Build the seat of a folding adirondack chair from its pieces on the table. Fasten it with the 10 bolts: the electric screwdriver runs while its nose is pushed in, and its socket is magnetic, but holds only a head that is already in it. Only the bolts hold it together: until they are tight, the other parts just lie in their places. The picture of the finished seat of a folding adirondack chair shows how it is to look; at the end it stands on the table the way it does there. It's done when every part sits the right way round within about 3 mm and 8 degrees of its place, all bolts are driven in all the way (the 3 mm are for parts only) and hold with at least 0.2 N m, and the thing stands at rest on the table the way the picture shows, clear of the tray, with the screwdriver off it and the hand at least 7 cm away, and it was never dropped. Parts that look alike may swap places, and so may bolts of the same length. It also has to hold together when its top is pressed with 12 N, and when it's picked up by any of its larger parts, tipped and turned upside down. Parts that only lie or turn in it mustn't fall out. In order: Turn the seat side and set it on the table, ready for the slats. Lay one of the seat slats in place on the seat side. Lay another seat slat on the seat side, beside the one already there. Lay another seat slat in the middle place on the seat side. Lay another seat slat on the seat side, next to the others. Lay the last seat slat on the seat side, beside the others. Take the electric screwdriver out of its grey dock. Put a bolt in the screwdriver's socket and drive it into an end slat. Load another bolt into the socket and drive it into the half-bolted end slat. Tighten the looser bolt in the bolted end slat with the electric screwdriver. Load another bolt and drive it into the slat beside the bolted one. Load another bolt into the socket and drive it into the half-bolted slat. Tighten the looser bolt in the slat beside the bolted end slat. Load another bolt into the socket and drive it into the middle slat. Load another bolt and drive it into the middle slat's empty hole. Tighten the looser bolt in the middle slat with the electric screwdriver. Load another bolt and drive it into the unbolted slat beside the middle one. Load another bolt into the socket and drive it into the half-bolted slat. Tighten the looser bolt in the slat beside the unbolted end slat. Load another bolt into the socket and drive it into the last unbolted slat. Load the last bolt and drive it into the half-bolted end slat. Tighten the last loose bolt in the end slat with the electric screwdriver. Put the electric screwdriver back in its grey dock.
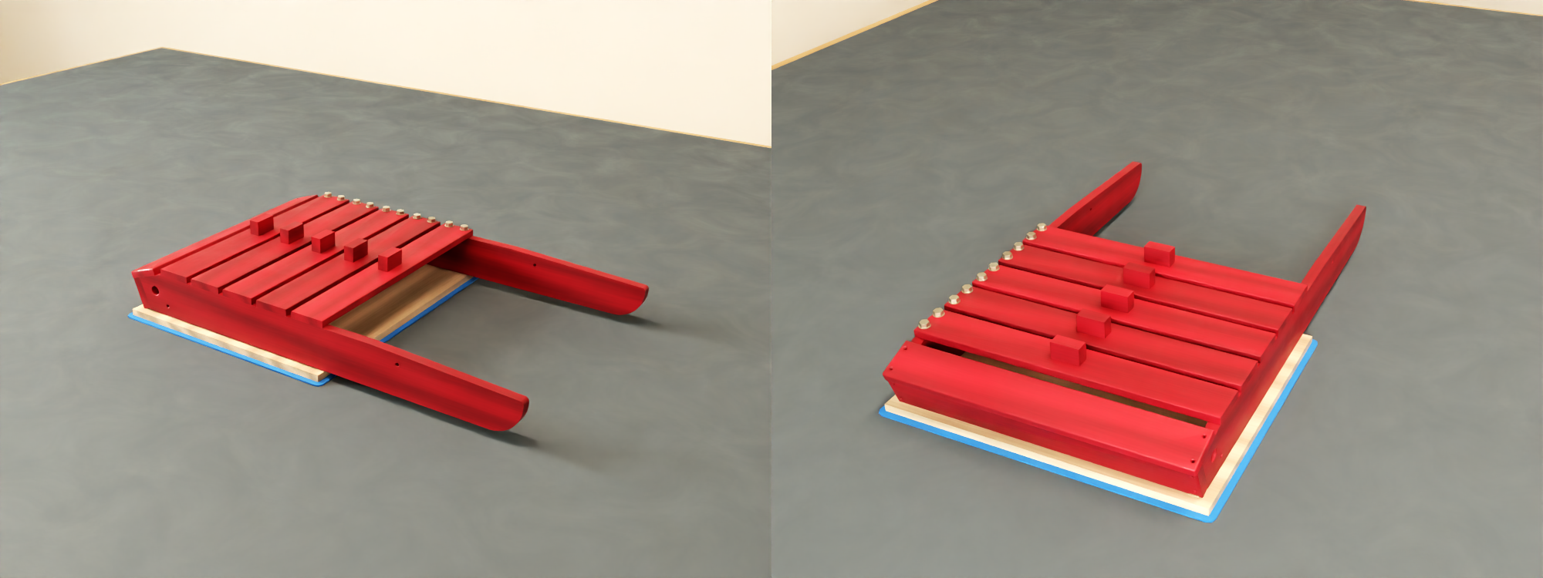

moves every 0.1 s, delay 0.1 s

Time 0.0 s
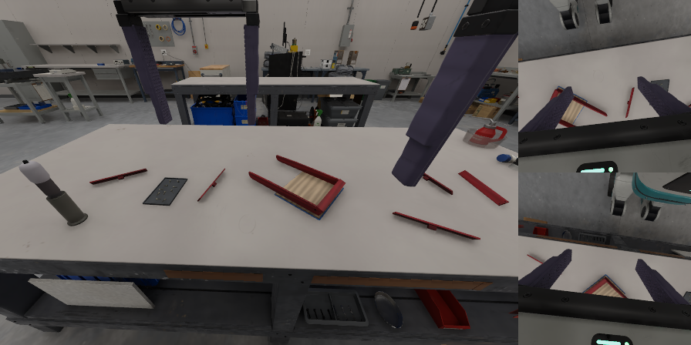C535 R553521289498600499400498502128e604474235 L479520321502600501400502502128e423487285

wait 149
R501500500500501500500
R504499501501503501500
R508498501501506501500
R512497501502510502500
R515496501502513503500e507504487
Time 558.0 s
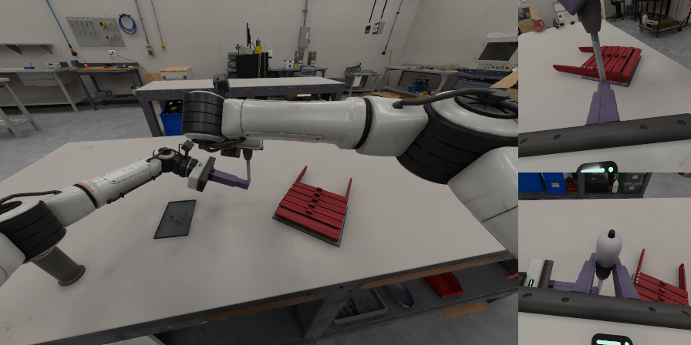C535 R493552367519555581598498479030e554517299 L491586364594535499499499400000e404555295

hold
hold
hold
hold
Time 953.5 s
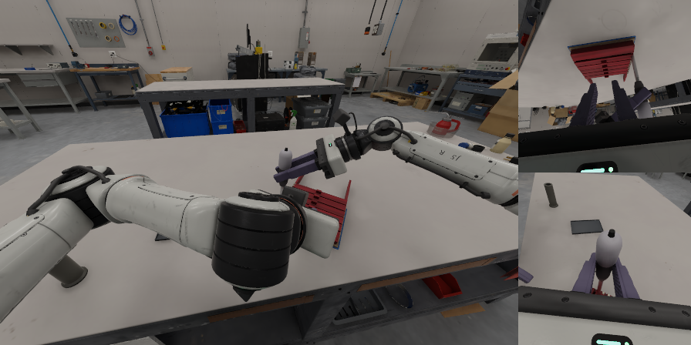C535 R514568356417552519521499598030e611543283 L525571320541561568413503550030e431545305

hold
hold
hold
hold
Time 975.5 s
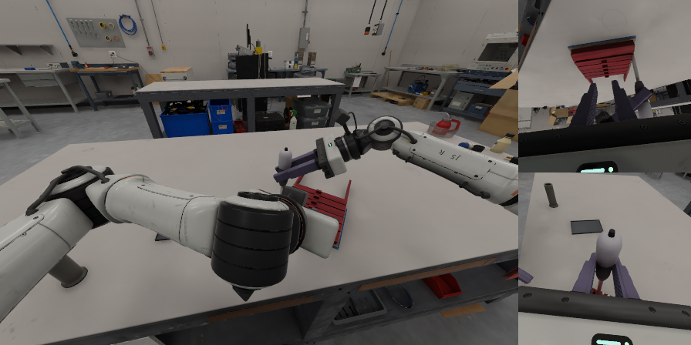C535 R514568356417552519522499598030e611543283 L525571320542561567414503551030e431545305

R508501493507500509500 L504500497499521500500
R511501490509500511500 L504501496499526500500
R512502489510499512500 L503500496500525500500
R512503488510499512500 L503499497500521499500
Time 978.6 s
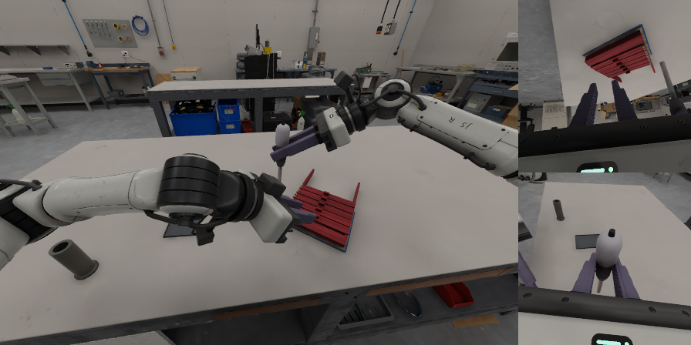C535 R510551357417553516519499598030e608535284 L523571319568561541447502585030e409547300

R474500501500496500500 L481500503499495500500 B500500559
R478499500501496500500 L484500503500495500500 B500500566
R482499500501496500500 L486500502500496500500 B500500571
R486499500 L489500501500497500500 B500500574
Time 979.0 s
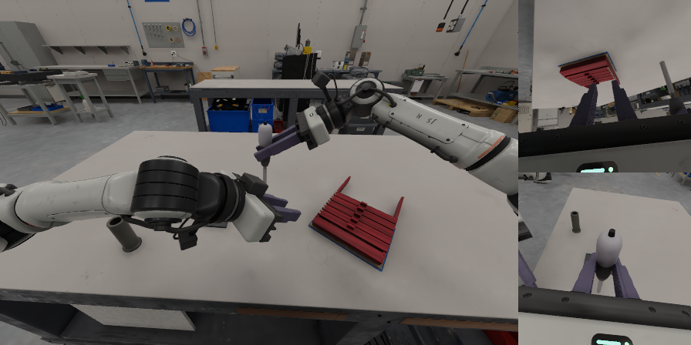C535 R499551357416553510511499599030e601535289 L516571320565561546441502581030e404547298

R491499499500499500500 L493500501 B500500574
B500500571
R503499500 L502500500 B500500566
R508499500500501500500 L506500499500501500500 B500500559
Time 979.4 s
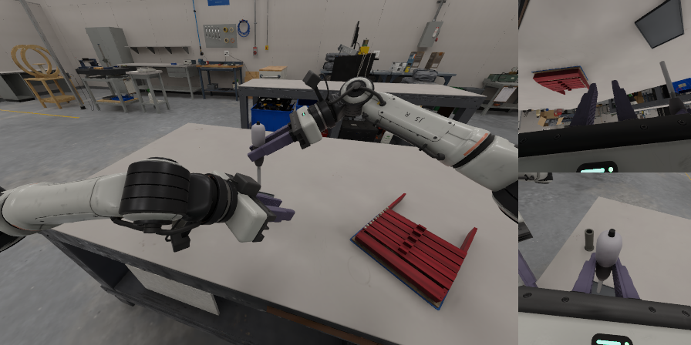C535 R496551357416553508509499600030e597535291 L513571321564561547440502580030e401547296

R512499500500503501500 L509500498500502500500 B500500550
R517499500501504501500 L513500498500504500500 B500500539
R522499500500504500500 L516500497500504500500 B500500527
R525499500500504500500e518497488 L518500496500505500500 B500500514
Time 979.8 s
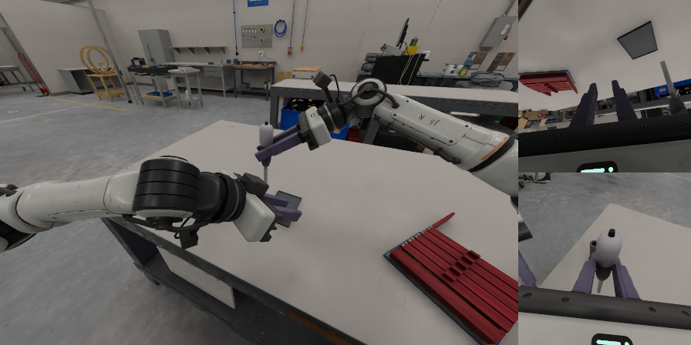C535 R502551357416553512514499599030e600535290 L518571320566561544443503582030e403547296

R526499499500505500500 L519500496500505500500
R524499498500505500500 L518499496500505500500
R516499498 L513499497
R507500499500501500500 L505500498500501500500
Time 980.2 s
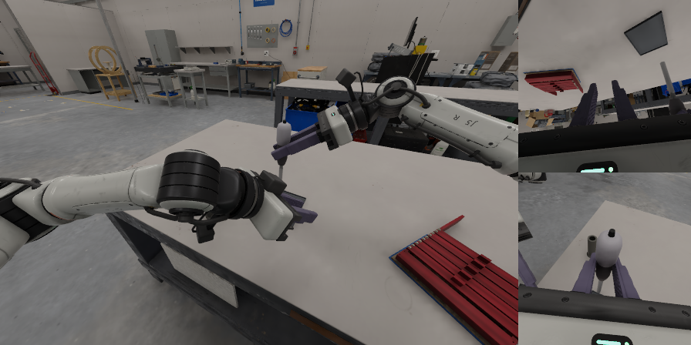C535 R513550356417553518521499598030e608534285 L525570319569561539449503586030e407547298

R502500500 L501500499500501500500
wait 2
L500500500
hold
R501499500 L501500500
R500499500 L500500500
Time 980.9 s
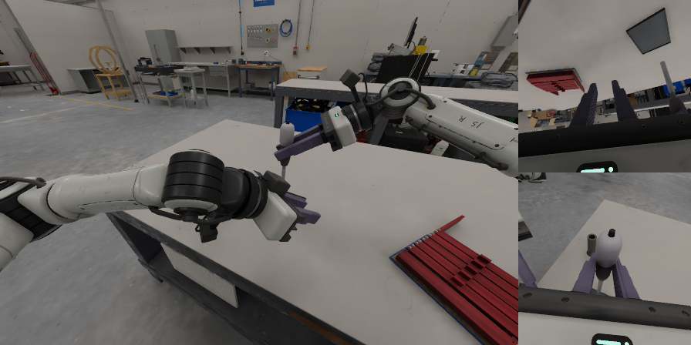C535 R514550356417553519521499598030e609534284 L526570318569561538450503586030e409547299

hold
hold
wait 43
R498499500 L499499498
R493498499 L498497494
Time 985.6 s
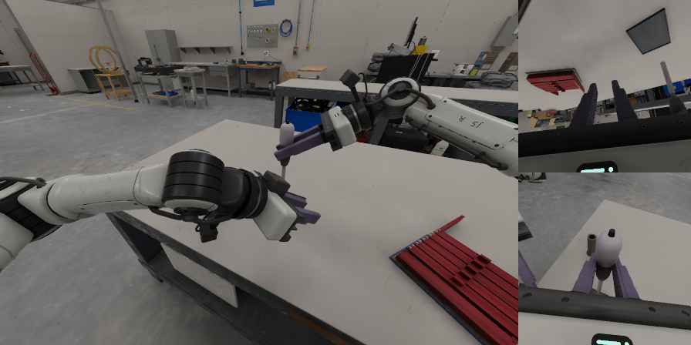C535 R514550356417553519521499598030e609534284 L526570318569561538450503586030e409547299

R484496499500499500500 L496493488
R472493499500497500500 L494489479
R462490499500496500500 L492486474
R455488497500496500500 L492487475
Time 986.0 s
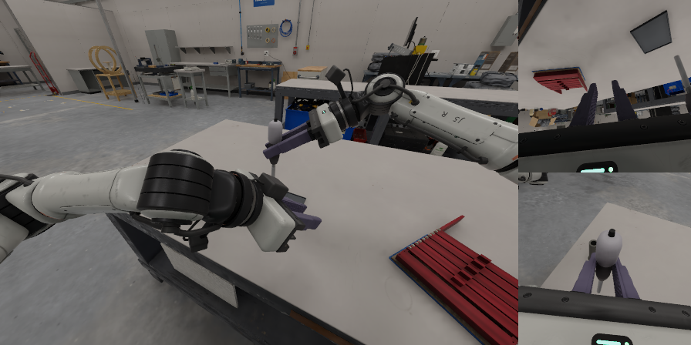C535 R504549356417553516518499598030e605533287 L524566311569561538450503586030e408545299

R452488497501496501500 L494490481
R451489497501496501500 L497494489
R451489498500496501500 L499497495
R450490498500496500500
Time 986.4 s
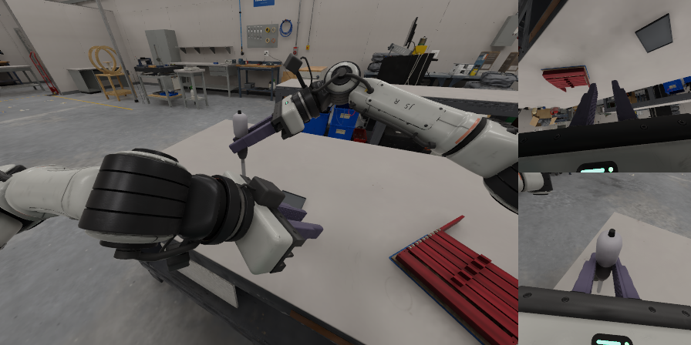C535 R483544355416553510511499599030e590530295 L522562304569561539450503586030e408541299

R452495498500496500500 L500500499
R456500499501497501500
R464505500501498501500
R476510500500498501500
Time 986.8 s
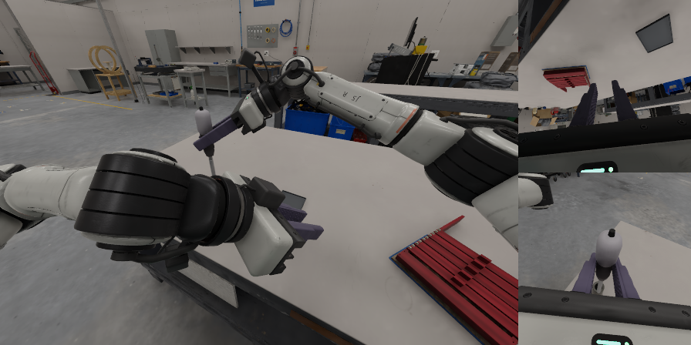C535 R462543354415552505505499600030e572528300 L522562304569561538450503586030e408541299

R487511500
R496508500
R500504500
hold
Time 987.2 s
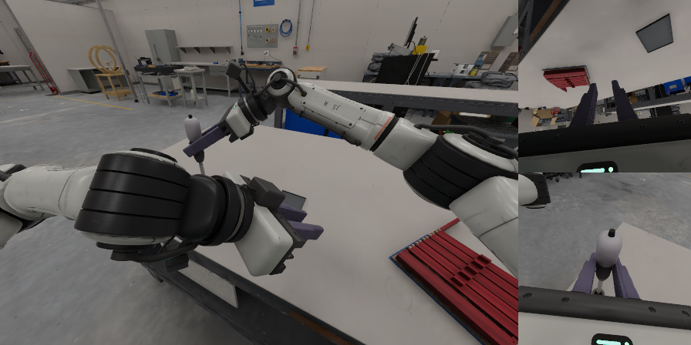C535 R457547354415552504504499600030e565530301 L522562304569561538450503586030e408541299

R500500500
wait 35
R501502499
R501505499e503499500
R501511500
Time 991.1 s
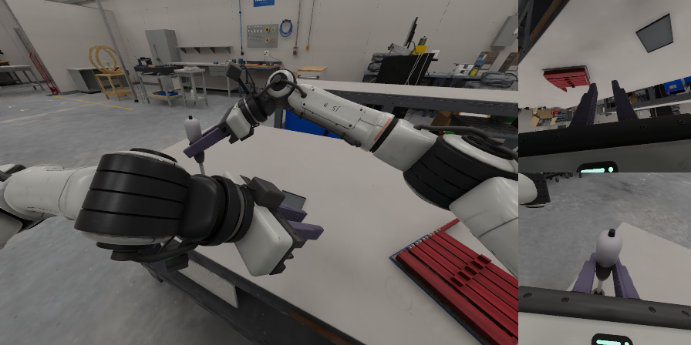C535 R457548354415552504504499600030e566531302 L522562304569561538450503586030e408541299

R500518500
R500525500
R500529500
R500530500
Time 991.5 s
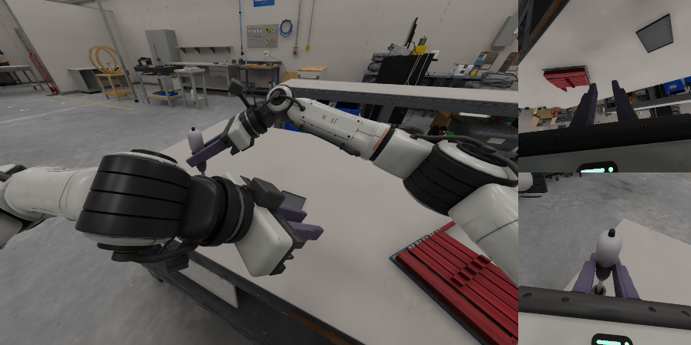C535 R457556354415552504504499600030e567534302 L522563304569561538450503586030e408541299

R501530500
R501528500
R501526500
R500521500
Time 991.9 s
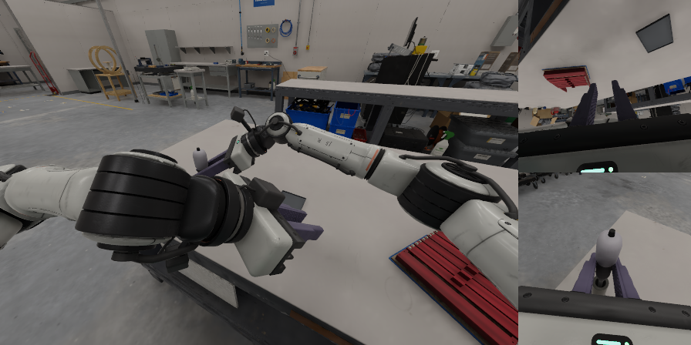C535 R457569354415552504504499600030e568542301 L522563304569561538450503586030e408541299

R500514500
R500508499
R500505499
R501503500
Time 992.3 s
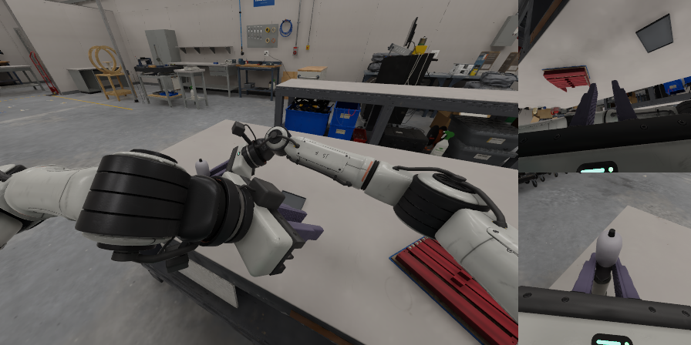C535 R457576354415552504504499600030e568546301 L522563304569561538450503586030e408541299

hold
hold
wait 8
R500501500500500499533
hold
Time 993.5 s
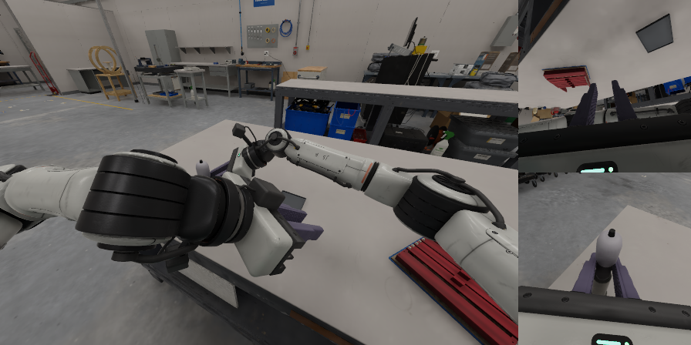C535 R457577354414552504504499600030e568546301 L522563304569561538450503586030e408541299

hold
hold
R500500500
hold
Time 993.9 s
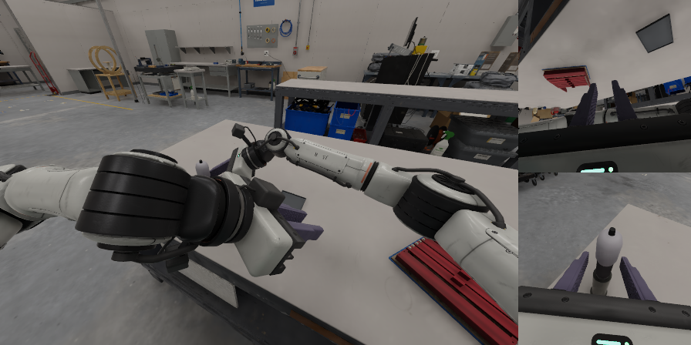C535 R457577354415552504504499600063e568546301 L522563304569561538450503586030e408541299

hold
R503498500
R507495500
R514490500
R522485499
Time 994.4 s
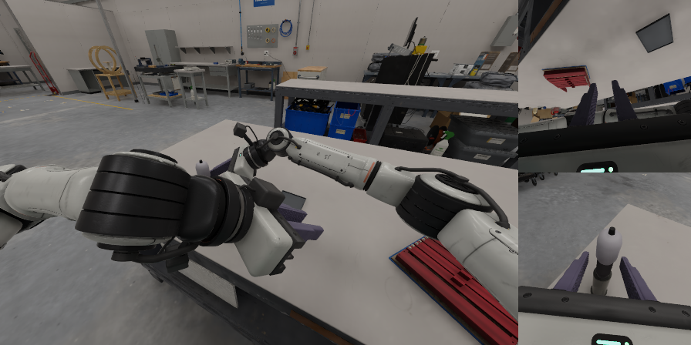C535 R459576354415552504504499600063e569546301 L522563304569561538450503586030e408541299

R529481499
R532479499
R531480499
R527483498
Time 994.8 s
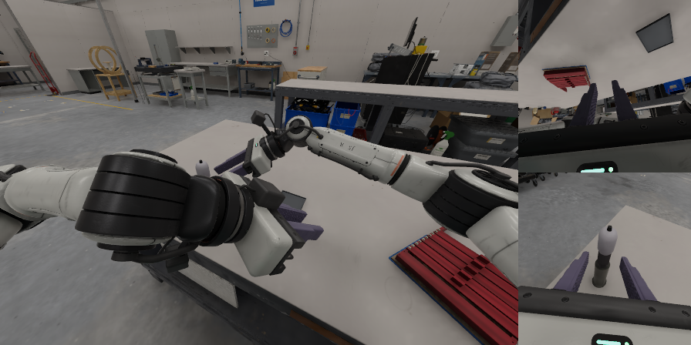C535 R471569354415552504504499600063e580542299 L522563304569561538450503586030e408541299

R520488498
R512492499
R506496500
hold
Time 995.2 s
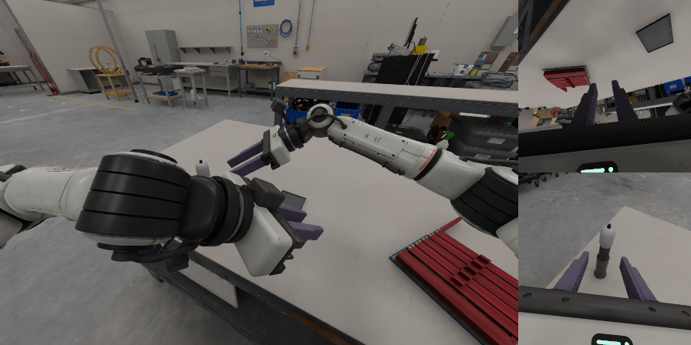C535 R480563353415552504504499600063e587540297 L522563304569561538450503586030e408541299

hold
hold
hold
hold
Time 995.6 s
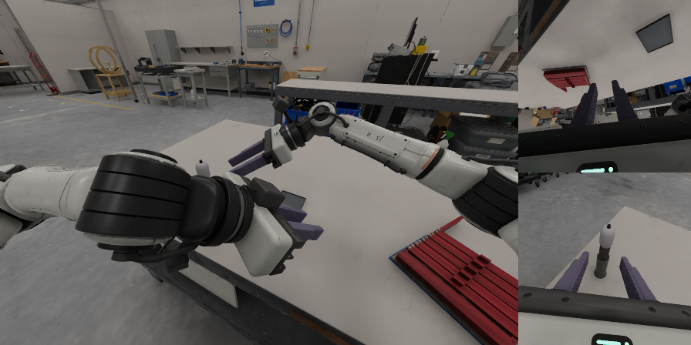C535 R480562353415552504504499600063e587540297 L522563304569561538450503586030e408541299

hold
hold
hold
hold
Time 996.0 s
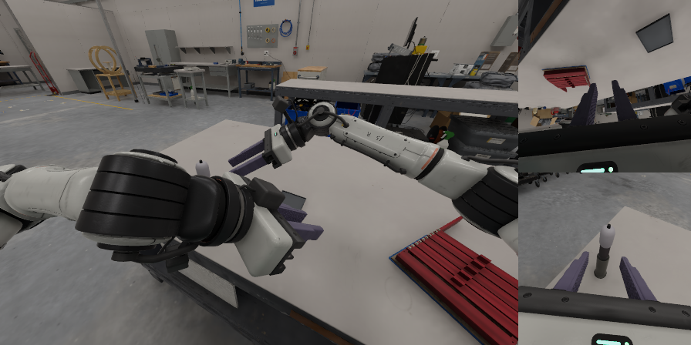C535 R480562353415552504504499600063e587540297 L522563304569561538450503586030e408541299

hold
hold
hold
hold
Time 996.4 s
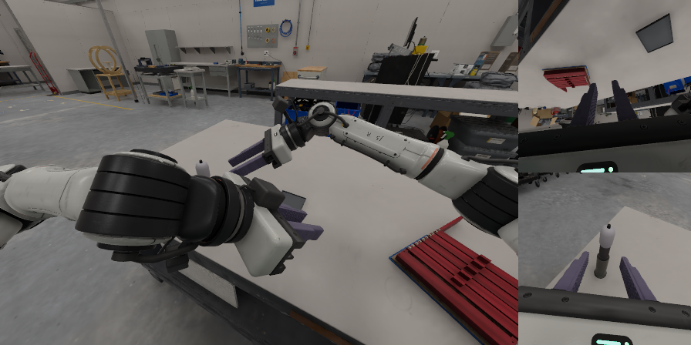C535 R480562353415552504504499600063e587540297 L522563304569561538450503586030e408541299

done
